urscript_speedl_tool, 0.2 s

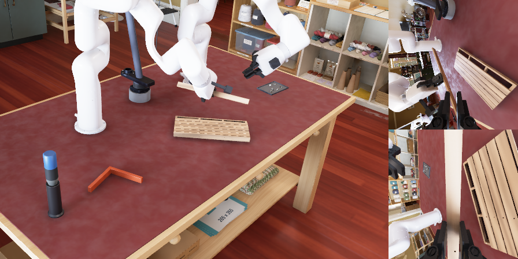R 120 727 1554, 32 65 70, -26 76 -59, 20. L 282 682 1660, -80 52 -29, 50 85 15, 10. Camera 915, 4 51 86, 100 -8 0

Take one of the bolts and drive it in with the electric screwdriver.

speedl(in_tool([-0.007, 0.013, 0.080, -0.67, -0.16, -0.17]), a=5) # right
rq_move(214) # right
speedl(in_tool([0.060, 0.058, -0.037, -0.54, 0.42, 0.34]), a=5) # left
rq_move(226) # left
